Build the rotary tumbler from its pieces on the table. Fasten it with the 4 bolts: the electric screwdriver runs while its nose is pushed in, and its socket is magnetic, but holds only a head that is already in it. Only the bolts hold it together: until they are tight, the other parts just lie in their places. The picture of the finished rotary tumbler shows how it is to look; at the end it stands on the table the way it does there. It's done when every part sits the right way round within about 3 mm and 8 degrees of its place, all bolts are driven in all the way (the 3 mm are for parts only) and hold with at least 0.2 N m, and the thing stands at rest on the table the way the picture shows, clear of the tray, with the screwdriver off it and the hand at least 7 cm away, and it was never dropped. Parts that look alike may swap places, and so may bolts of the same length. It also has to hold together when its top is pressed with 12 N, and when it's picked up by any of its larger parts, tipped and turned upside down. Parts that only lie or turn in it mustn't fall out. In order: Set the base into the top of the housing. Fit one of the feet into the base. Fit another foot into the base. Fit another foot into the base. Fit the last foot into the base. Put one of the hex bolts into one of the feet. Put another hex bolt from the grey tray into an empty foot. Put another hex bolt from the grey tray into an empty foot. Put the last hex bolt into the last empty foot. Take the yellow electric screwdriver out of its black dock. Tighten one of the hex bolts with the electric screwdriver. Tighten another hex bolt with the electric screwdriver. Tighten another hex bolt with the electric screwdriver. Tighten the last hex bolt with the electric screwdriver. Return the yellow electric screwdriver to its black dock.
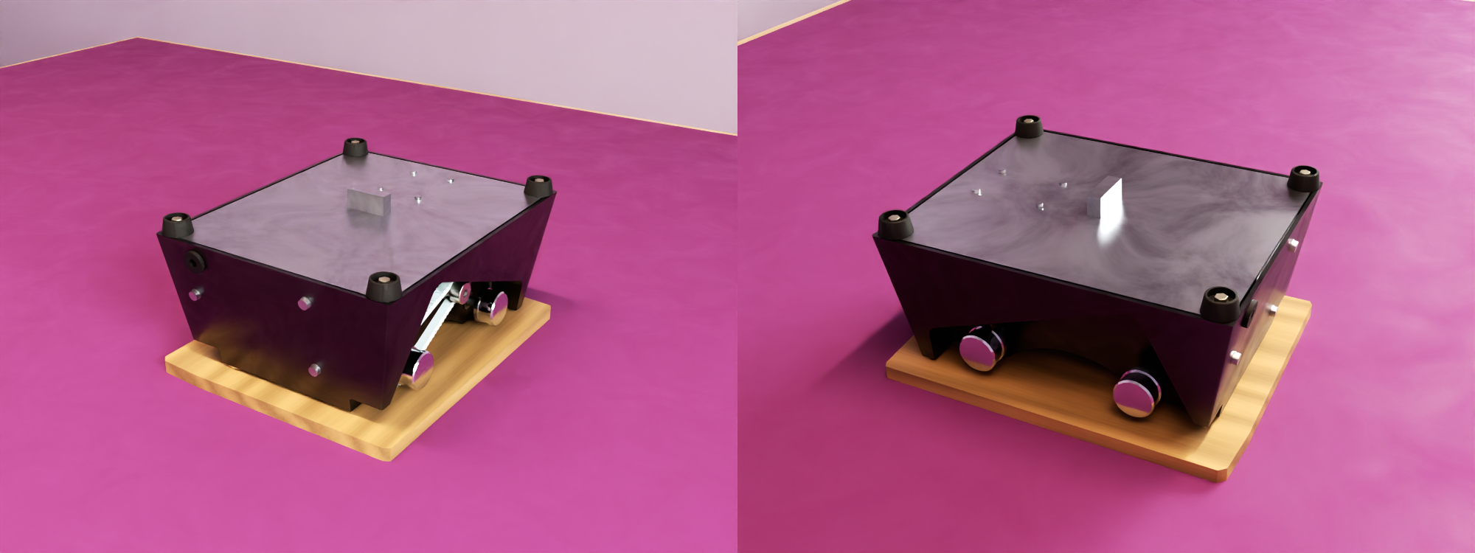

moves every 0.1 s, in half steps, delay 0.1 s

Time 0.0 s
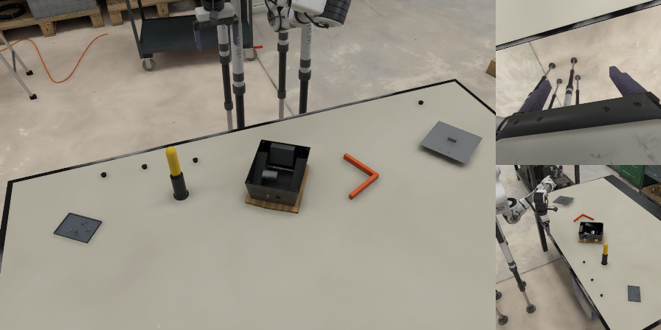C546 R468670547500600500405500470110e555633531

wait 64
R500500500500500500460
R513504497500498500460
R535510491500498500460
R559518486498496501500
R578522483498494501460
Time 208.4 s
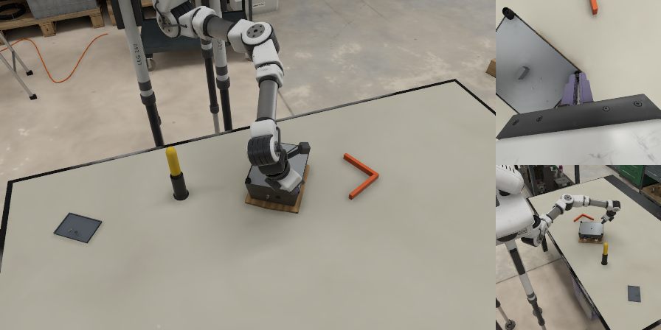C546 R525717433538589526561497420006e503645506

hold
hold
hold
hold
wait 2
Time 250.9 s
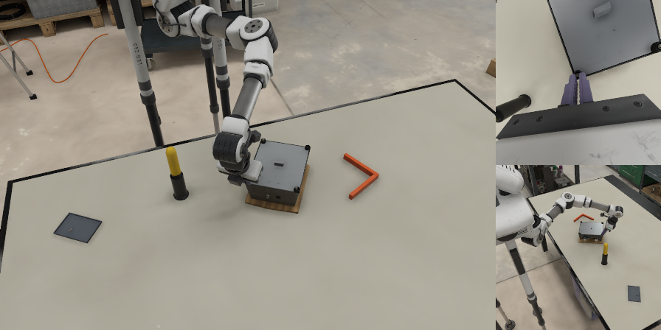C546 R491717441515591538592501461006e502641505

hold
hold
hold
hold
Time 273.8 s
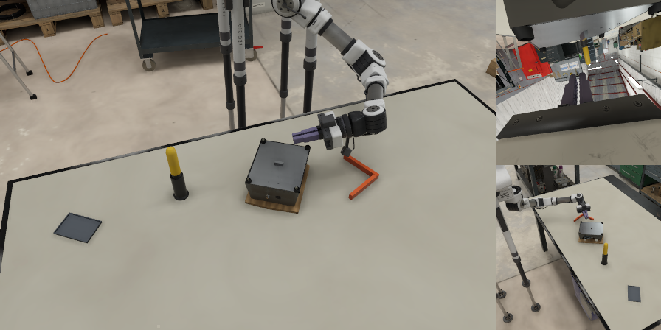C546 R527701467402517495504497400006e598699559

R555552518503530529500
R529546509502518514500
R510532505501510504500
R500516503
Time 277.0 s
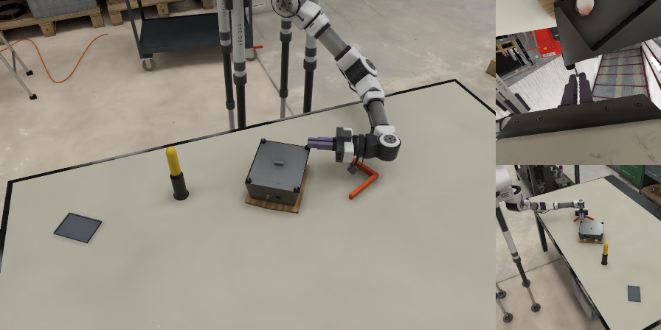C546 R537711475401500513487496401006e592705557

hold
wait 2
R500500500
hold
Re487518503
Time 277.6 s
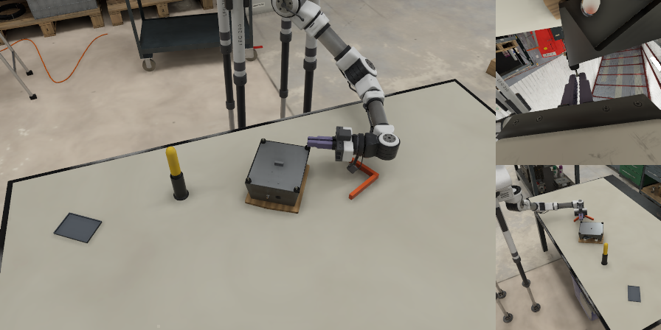C546 R537712476401500513487496401006e592706558

hold
hold
hold
hold
hold
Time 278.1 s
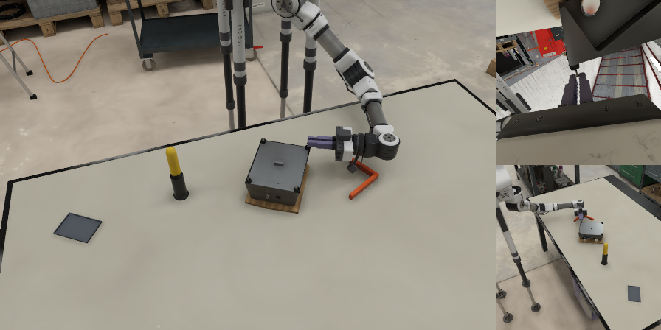C546 R537712476401500513487496401006e591708558

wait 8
R500500500502500499500
R500502500503500495500
R500504500503500495500
R500504500
R500506500
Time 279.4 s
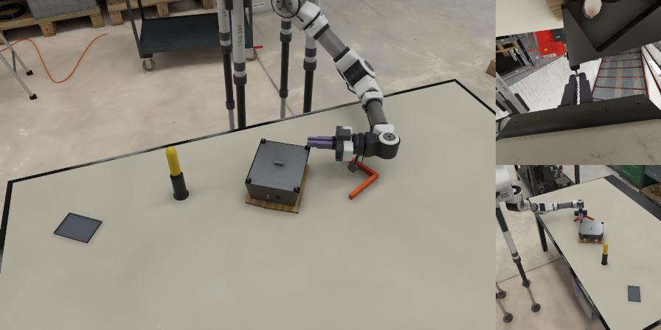C546 R537712476401502513487498401006e591708558

R500506500
R500506500
hold
hold
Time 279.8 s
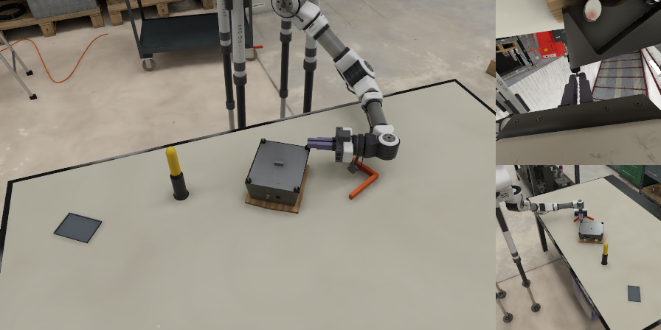C546 R537713476401502513487498401006e591708558

R500500500498500501500
R500500500497500503500
R500500500497500505500
R500502500
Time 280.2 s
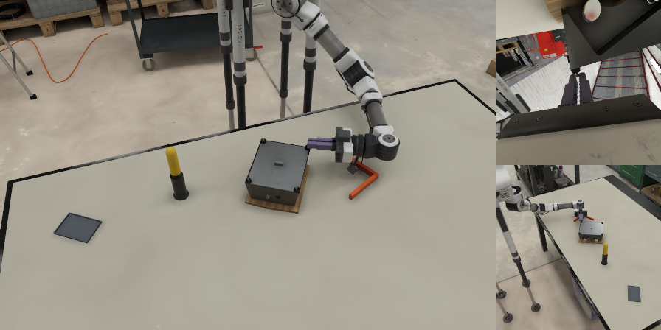C546 R537713476401501513487497401006e591708558

hold
hold
R500502500
hold
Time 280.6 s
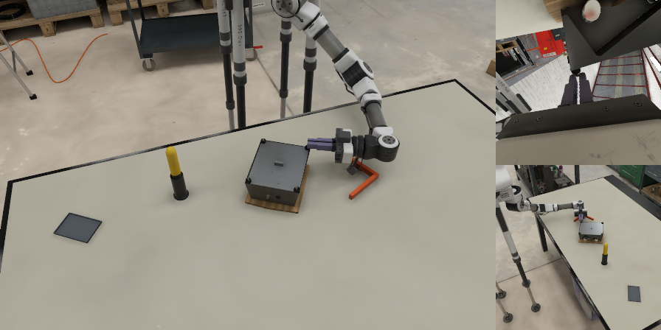C546 R537714476401500513487496401006e590709558

R500502500
R500502500
hold
R500502500
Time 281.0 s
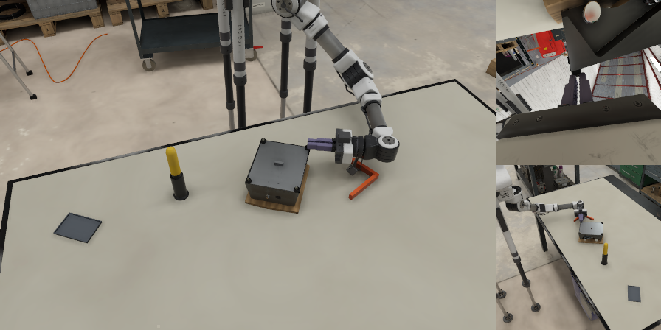C546 R537714476401500513487496401006e590709558

R500502500
hold
hold
hold
hold
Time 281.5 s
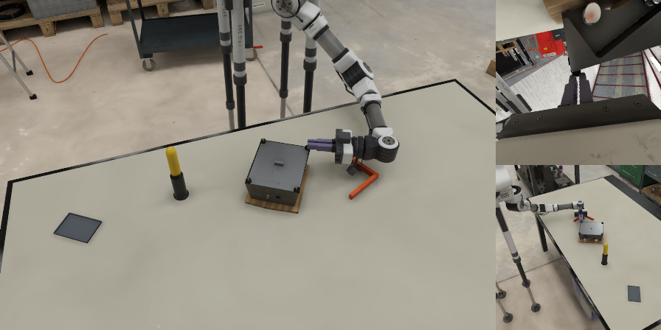C546 R537714476401500513487496401006e590709558

hold
Re457538500
hold
R498504501
hold
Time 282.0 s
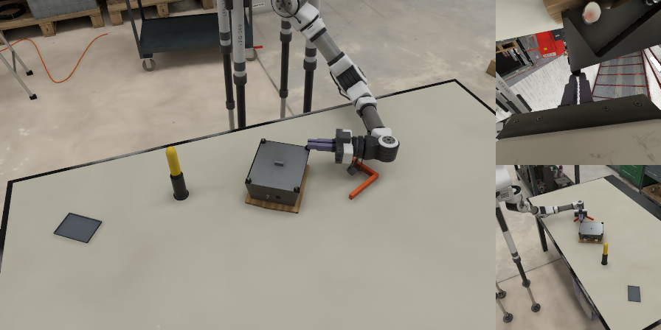C546 R537714476401500513487496401006e584714558

hold
hold
hold
hold
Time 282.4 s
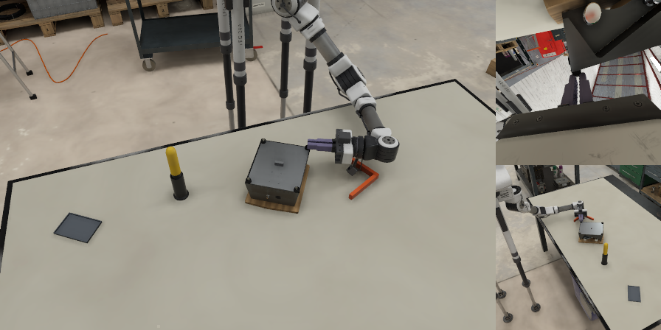C546 R537714476401500513487496401006e585714558

hold
hold
hold
hold
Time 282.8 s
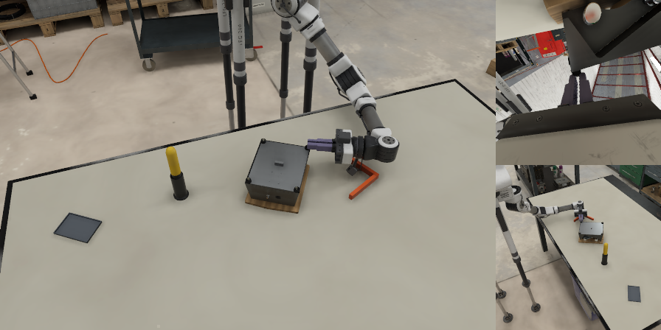C546 R537714476401500513487496401006e585714558

hold
hold
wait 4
R500500500498500501514
R500500500498500501507
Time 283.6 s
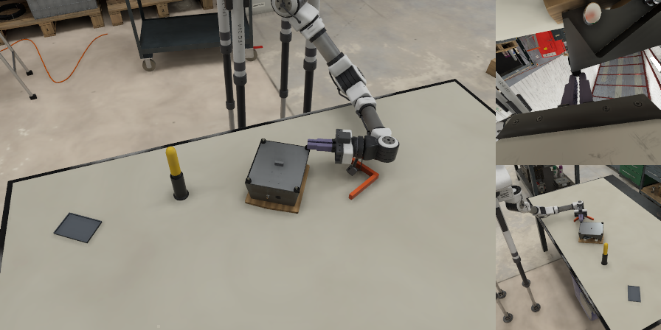C546 R537714476401500513487496401006e585714558

hold
hold
hold
hold
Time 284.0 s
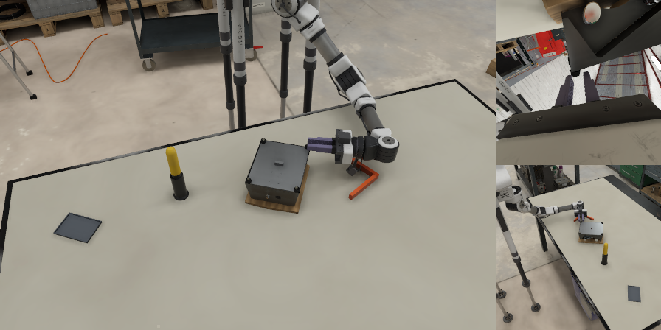C546 R537714476401499513487495401020e584714558

hold
hold
hold
hold
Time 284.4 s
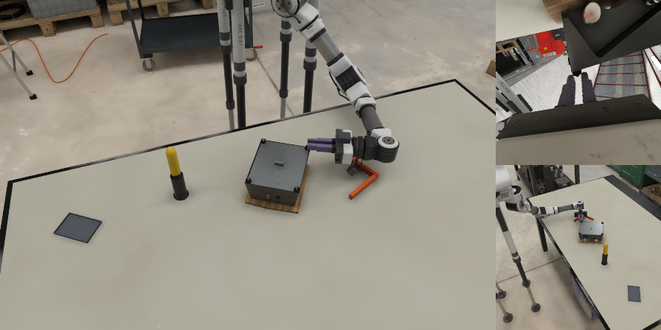C546 R537714476401499513487495401013e584714558

hold
Re489508499
hold
hold
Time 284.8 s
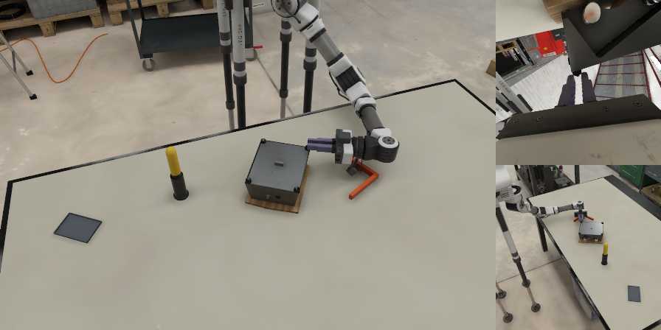C546 R537714476401499513487495401013e584714558

hold
hold
hold
hold
hold
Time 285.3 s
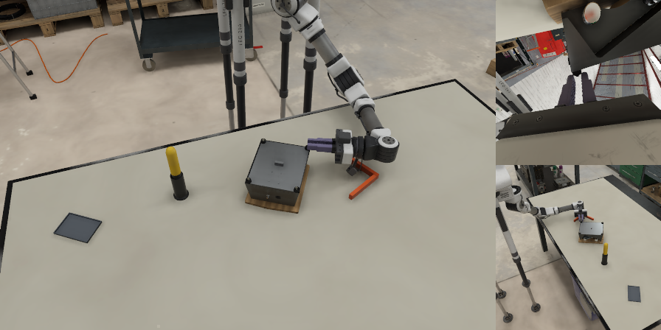C546 R537714476401500513487495401013e583715558

hold
hold
hold
hold
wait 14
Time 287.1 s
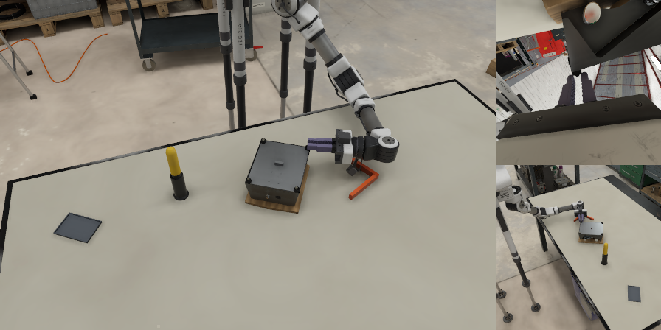C546 R537714476401499513487495401013e583715558

hold
hold
hold
hold
hold
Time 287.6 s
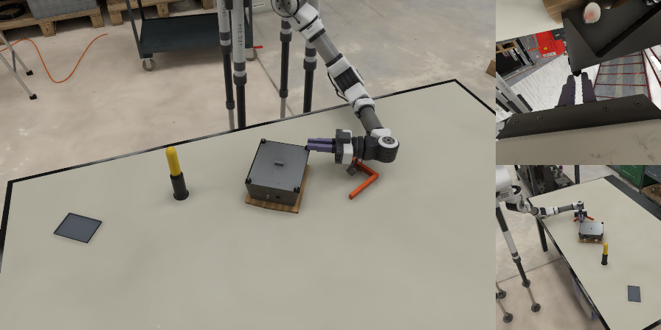C546 R537714476401499513487495401013e583715558

hold
hold
hold
hold
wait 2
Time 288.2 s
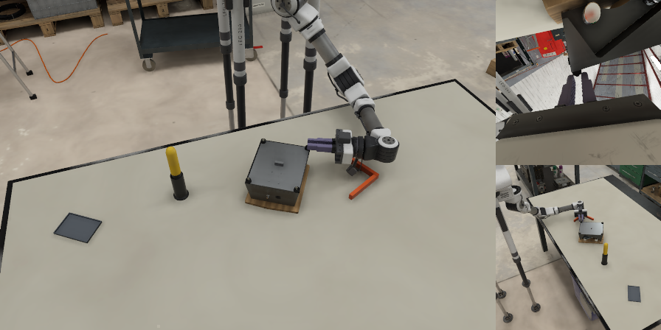C546 R537714476401499513487495401013e583715558

hold
hold
hold
hold
hold
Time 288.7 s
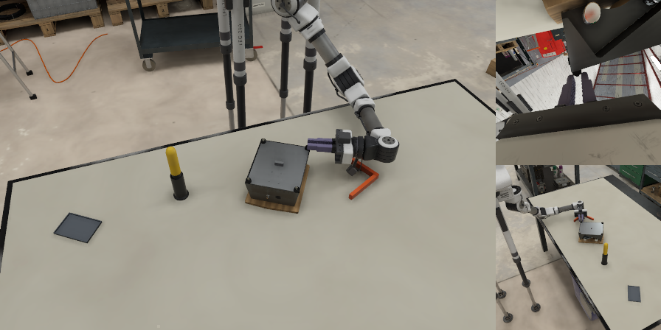C546 R537714476401499513487495401013e583715558

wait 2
R500494500
R498480501500500497500
R487462498499502493535
R461448491498508483500
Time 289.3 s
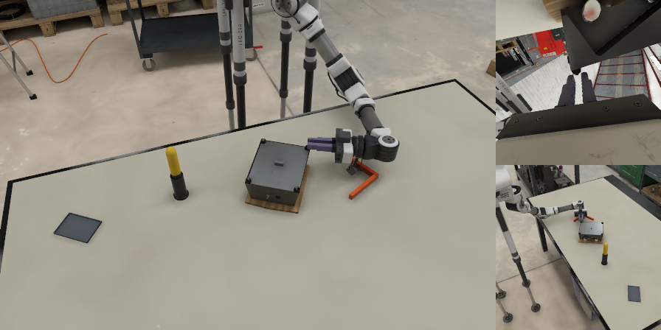C546 R537713476401500513487496401013e583715558

R436444484495512473500
R415452478493516464500
R407464474490520458500
R401472474489522457500
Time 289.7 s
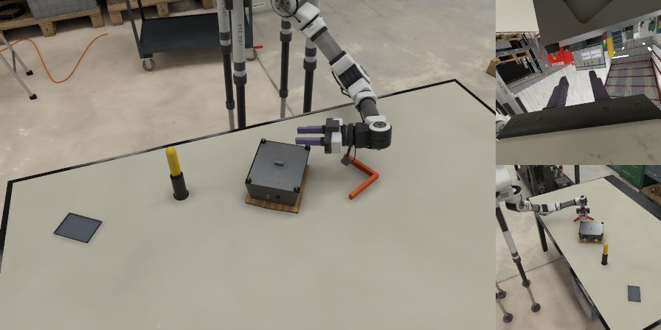C546 R526703473404518521478496402047e586707550

R403476475486520456500
R403480475485520458500
R404480474483520459500
R401478474482520460500
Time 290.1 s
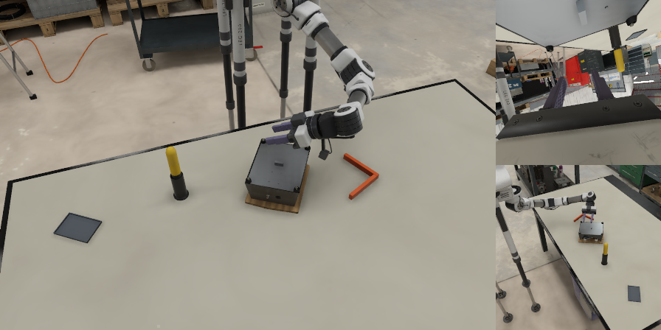C546 R506697468418548532462497407048e582691533

R401478474480520459500
R401476474479520460500
R403478473477520461500
R403478475474520464500
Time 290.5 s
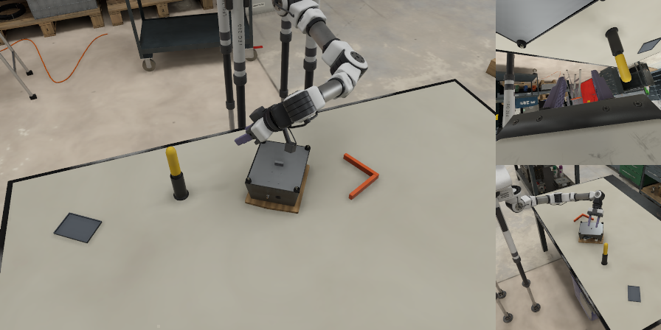C546 R488694463437570535450498413048e568673516

R404478477472520464500
R403478475472520464500
R400478472470522465500
R398480474469522466500
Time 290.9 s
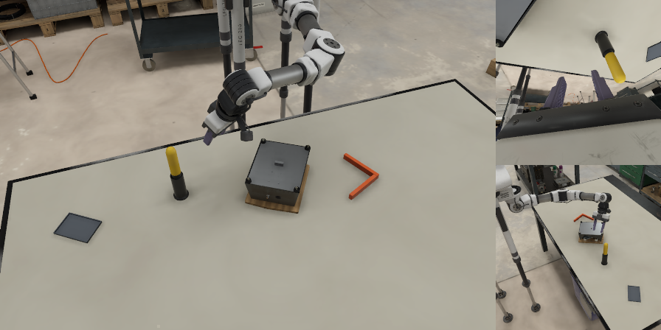C546 R466689457466590527436499423048e546656506

R400484475467522468500
R402494478468520469500
R416506482469518474500
R446520489479512481500
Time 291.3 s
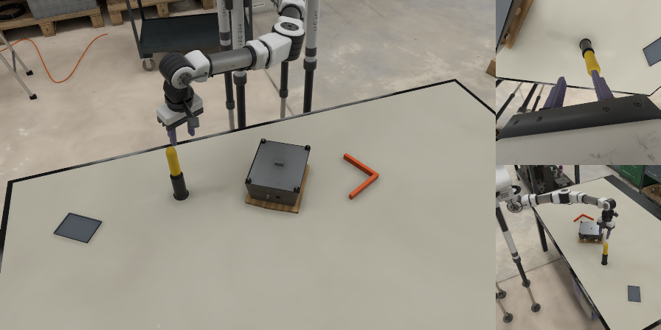C546 R446685452491599509425500434048e517643506

R475526492488506492500
R493520495496502498500
hold
hold
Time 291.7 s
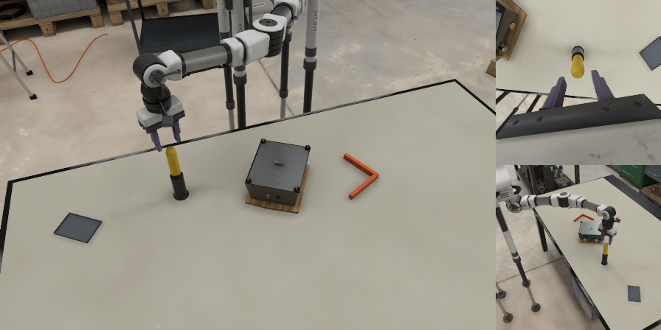C546 R438689451500600500421500439048e507643508

hold
hold
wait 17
R503512500
R504528499
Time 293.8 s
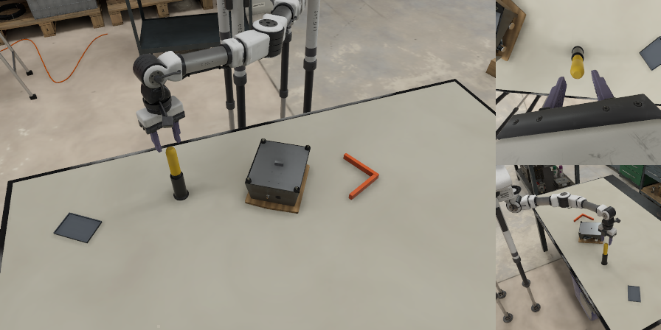C546 R438689451500600499421500439048e507643508

R506550498
R503564497
R502572499
R500570500
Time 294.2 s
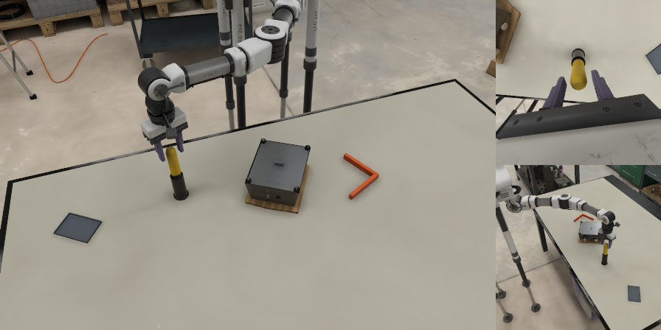C546 R439700450500600500421500439048e509647507

R500558500
R500542500
R500524500
hold
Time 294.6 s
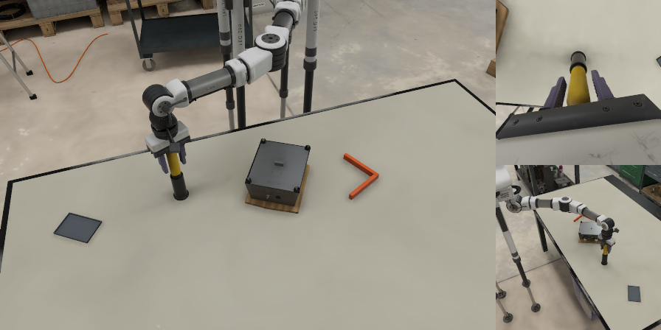C546 R439711450500600500421500439048e510653507

hold
R499500498500502500460
R499500498500502500460
R500500500500500500460
R500500500500500500460
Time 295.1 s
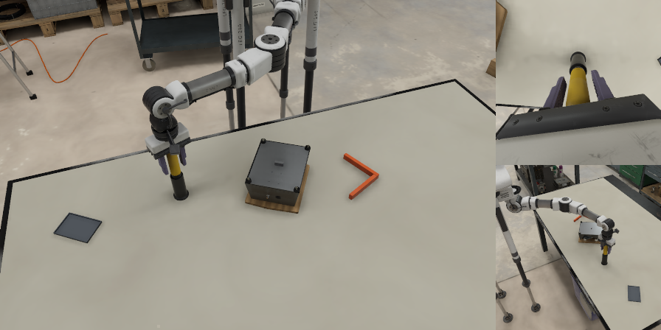C546 R439711450500600500420500440043e509654507

R500500500500500500490
R500500500500500500490
R500500500500500500490
hold
hold
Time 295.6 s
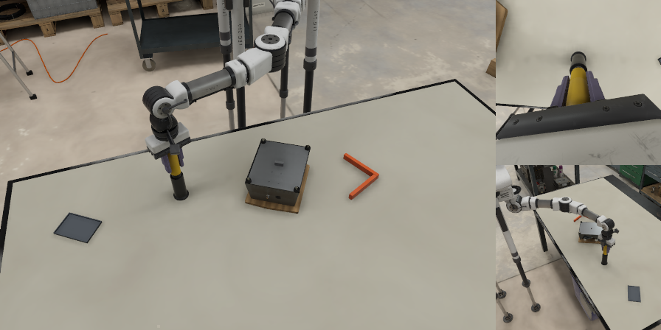C546 R439711450500600500420500440030e509654507

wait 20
R500496500
R498480501
R500456503
R500422503
R503398500
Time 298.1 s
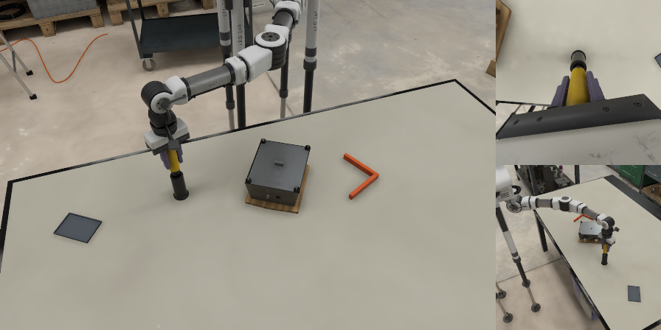C546 R439706451500600500420500440030e509652507

R504386499
R516392497
R551418488
R588446477
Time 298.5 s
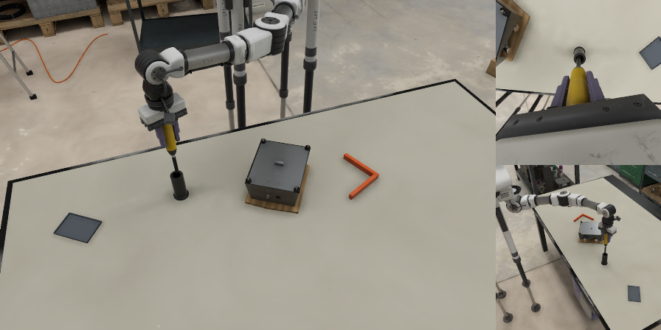C546 R441684450500600500420500440030e509641508

R610472474
R614484476
R615490481
R617490479e589504500
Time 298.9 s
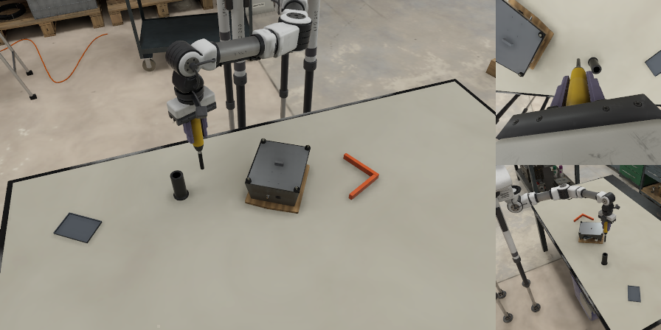C546 R463679445500600499420500440030e526638506

R615492478
R611500476
R600516478
R581530484
